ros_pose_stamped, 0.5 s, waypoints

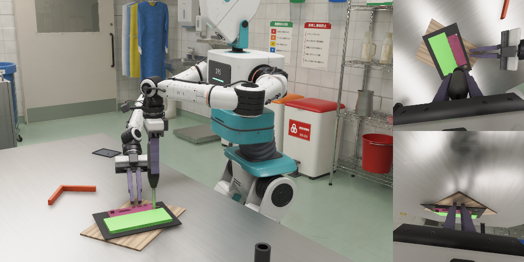R 523 170 783, 14 76 -63, -98 18 0, 13. L 481 253 924, 0 0 -100, -14 -99 0, 38. Base. Camera 831 1484 1400, -36 -89 -27, -93 37 1
right_pose: {position: {x: 0.5228, y: 0.1699, z: 0.7827}, orientation: {x: -0.580, y: 0.693, z: 0.274, w: 0.328}}
right_gripper: {position: 0.0135}
left_pose: {position: {x: 0.4813, y: 0.2534, z: 0.9243}, orientation: {x: 0.998, y: -0.070, z: 0.000, w: 0.000}}
left_gripper: {position: 0.0379}
base: {forward: 0.0000, left: 0.0000, turn_left: 0.000}

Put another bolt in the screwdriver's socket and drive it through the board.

right_pose: {position: {x: 0.5227, y: 0.1697, z: 0.7809}, orientation: {x: -0.581, y: 0.694, z: 0.273, w: 0.326}}
left_pose: {position: {x: 0.4815, y: 0.2540, z: 0.9219}, orientation: {x: 0.998, y: -0.070, z: 0.000, w: 0.000}}
left_gripper: {position: 0.0279}
base: {forward: 0.0000, left: 0.0001, turn_left: 0.000}
